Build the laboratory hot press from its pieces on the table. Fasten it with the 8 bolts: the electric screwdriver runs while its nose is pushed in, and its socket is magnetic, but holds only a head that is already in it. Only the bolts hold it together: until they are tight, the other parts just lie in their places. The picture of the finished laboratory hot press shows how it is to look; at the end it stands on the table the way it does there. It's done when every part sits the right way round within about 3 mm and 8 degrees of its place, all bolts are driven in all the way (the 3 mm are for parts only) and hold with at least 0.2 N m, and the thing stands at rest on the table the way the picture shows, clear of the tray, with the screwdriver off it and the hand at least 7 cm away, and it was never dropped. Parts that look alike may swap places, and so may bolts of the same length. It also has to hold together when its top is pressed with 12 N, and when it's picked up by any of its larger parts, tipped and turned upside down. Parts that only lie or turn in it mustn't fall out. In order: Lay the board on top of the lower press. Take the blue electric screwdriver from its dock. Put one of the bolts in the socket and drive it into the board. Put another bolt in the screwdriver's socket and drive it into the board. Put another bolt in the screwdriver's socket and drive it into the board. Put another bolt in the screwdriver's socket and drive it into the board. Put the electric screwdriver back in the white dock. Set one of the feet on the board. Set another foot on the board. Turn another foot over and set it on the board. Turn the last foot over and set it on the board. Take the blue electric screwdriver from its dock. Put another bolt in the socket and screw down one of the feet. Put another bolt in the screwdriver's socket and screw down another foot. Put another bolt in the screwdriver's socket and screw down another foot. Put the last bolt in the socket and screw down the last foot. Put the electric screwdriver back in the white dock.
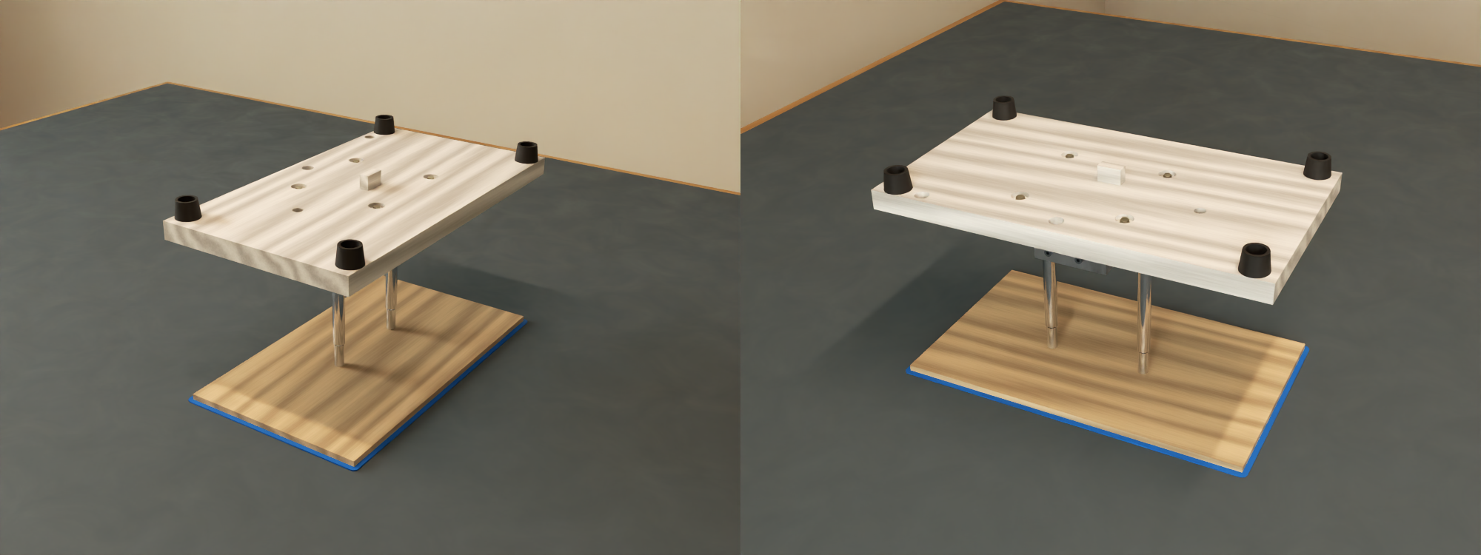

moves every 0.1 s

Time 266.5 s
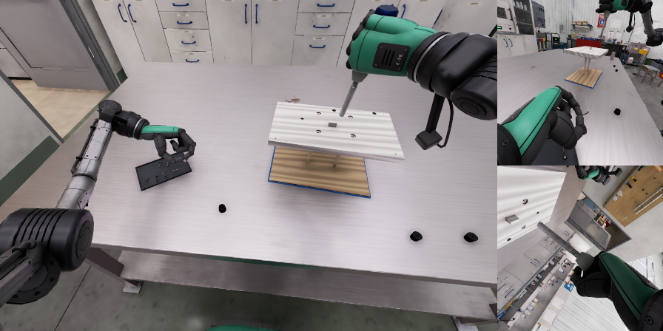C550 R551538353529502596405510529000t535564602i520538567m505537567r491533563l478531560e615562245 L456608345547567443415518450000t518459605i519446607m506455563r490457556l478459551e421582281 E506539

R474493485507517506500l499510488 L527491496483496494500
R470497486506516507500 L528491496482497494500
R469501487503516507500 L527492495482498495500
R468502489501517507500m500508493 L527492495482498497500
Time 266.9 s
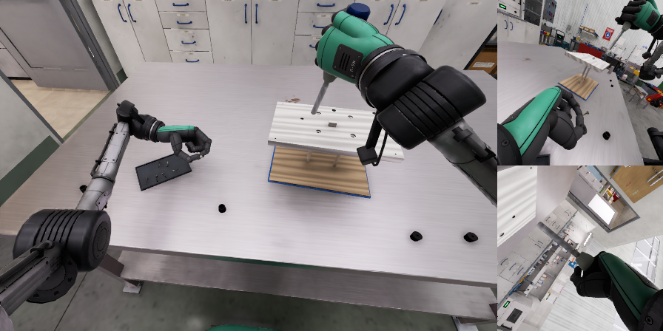C550 R540536347551498586414497551000t535564602i520538567m505537567r490533563l478531560e598576256 L468604343555547431419510443000t518459605i519446607m506455563r490457556l478459551e427583282 E506539

R468503491498517507500 L526492495482498498500
R469505494495516507500 L526492495482498498500
R470508496493515507500 L526492495483497497500e509507496
R473511498492515507500 L527492494483496497500e505509493
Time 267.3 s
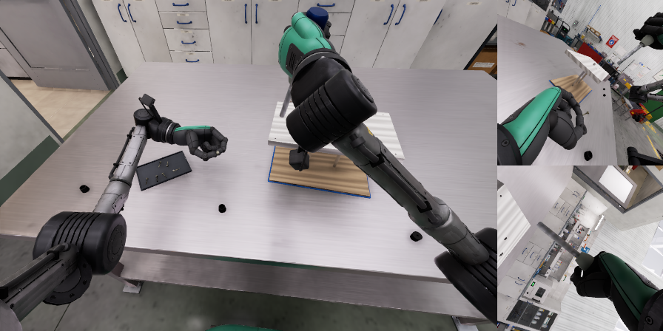C550 R529538344569508571429492570000t535564602i520538567m505537567r490533563l478531560e576581268 L479600341558525423421497439000t518459605i519446607m506455563r490457556l478459551e432585281 E506539

R476515499491514506500i500507491r499511491 L525493494484496497500
R479519499490514506500 L521493495487496497500e502508492
R481524499490514506500 L516494496490497497500e497507493
R480529498490514505500 L512496497492497497500
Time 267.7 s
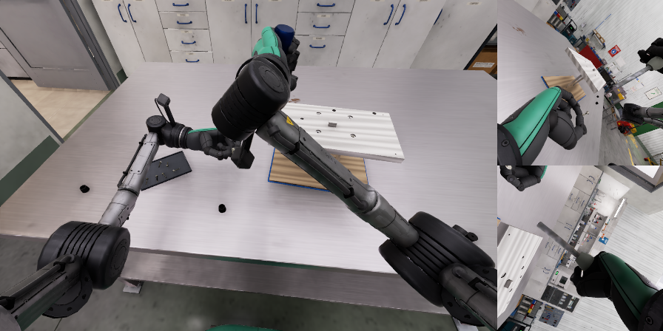C550 R520547343581524553446497584000t535564602i520538567m505537567r491533563l478531560e558581273 L488596339563508423424488437000t518459605i519446607m506455563r490457556l478459551e433589278 E506539

R482529497491513504500 L508498498495497497500
R487524497494511503500e484495503 L504498499e498501497
R492519497497508503500e495492505 L501499499
R496514497498506502500e500494504
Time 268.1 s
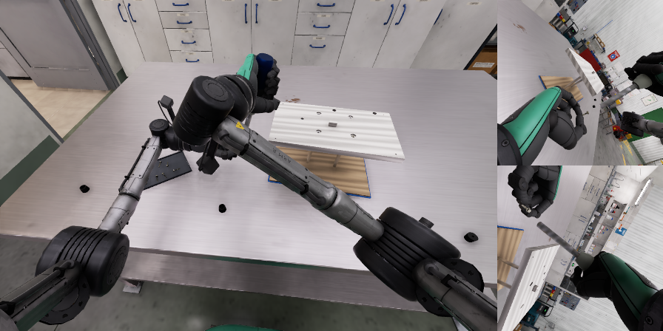C550 R515558342588531537461502592000t535564602i520538567m505537567r491533563l478531560e551579275 L491595338565503424425487435000t518459605i519446607m506455563r490457556l478459551e432590276 E506539

R497512498
R497509500
R498507500500500501500
hold
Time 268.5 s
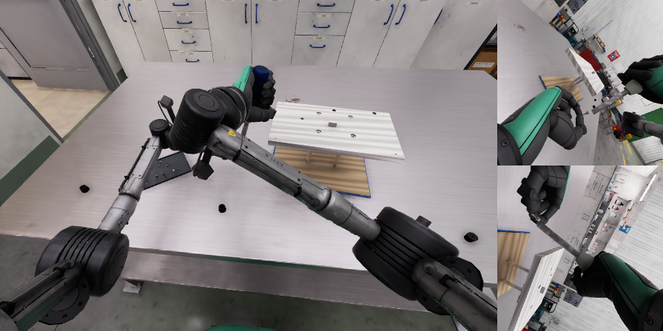C550 R514563341588532534463503593000t535564602i520538567m505537567r491533563l478531560e550579275 L491595338565503424425487435000t518459605i519446607m506455563r490457556l478459551e432590276 E506539

R500500499500500501500m500508492
hold
R500499500r499511491l500511488
R500499500500500501500
hold
hold
hold
Rm500508493
Ri501506490
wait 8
Rl499510488
hold
hold
Ri500506490
hold
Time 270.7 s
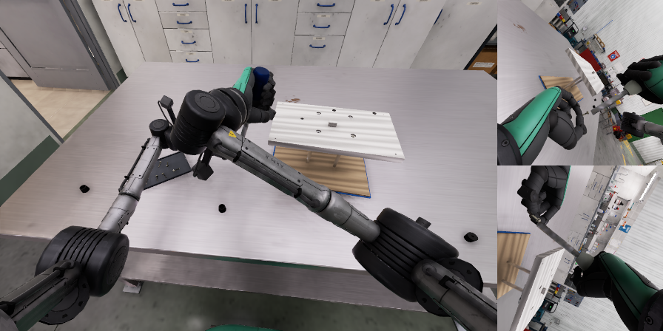C550 R514563341588533534463503593000t535564602i520538567m505537567r491533563l478531560e550580274 L491595338565503424425487435000t518459605i519446607m506455563r490457556l478459551e432590276 E506539

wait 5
Rm499508493
hold
hold
Ri500507491
hold
R499500501m500508493e503496504
R499500502
R499500502
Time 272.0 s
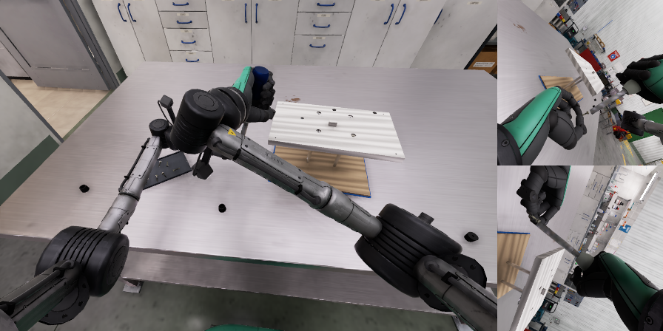C550 R513563342588533534463503593000t535564602i520538567m505537567r491533563l478531560e551578275 L491595338565503424425487435000t518459605i519446607m506455563r490457556l478459551e432590276 E506539

R499500502
R499500501
R499500501l499510487
hold
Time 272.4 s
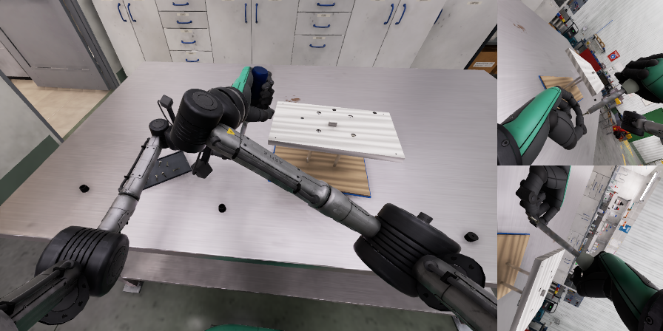C550 R513563343588533534463503593000t535564602i520538567m505537567r491533563l478531560e550578275 L491595338565503424425487435000t518459605i519446607m506455563r490457556l478459551e432590276 E506539

hold
R499500500
R499501500
R499501500500498500500i501506490
R500500501501496500500
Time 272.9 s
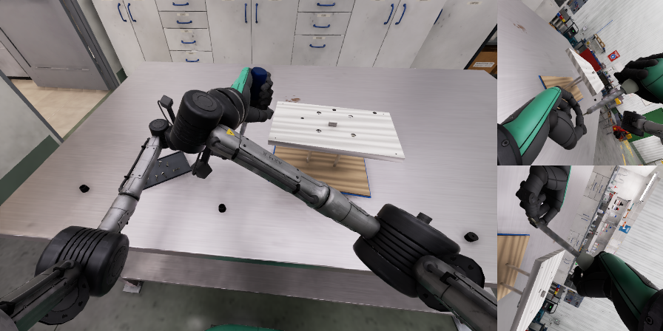C550 R513564343588532535462503593000t535564602i520538567m505537567r491533563l478531560e551578275 L491595338565503424425487435000t518459605i519446607m506455563r490457556l478459551e432590276 E506539

R500499502502494500500
R499499502502493500500
R499499503502490500500l500511488
R498499504503488500500m500508493e520502497
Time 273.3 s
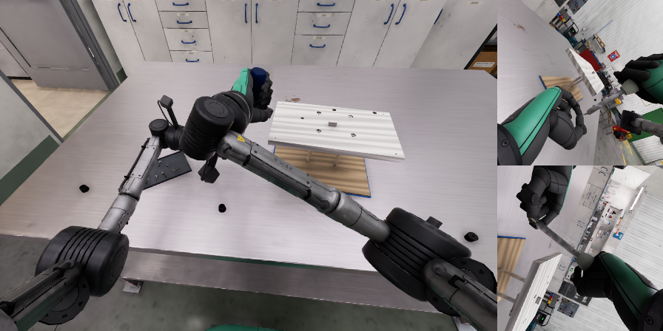C550 R512564344584531545452500588000t535564602i520538567m505537567r491533563l478531560e555580274 L491595338565503424425487435000t518459605i519446607m506455563r490457556l478459551e432590276 E506539

R498499505504486500500 Li500504498
R498498506504484500500 Lt501496498
R497499505504483500500
R496498505505483500500
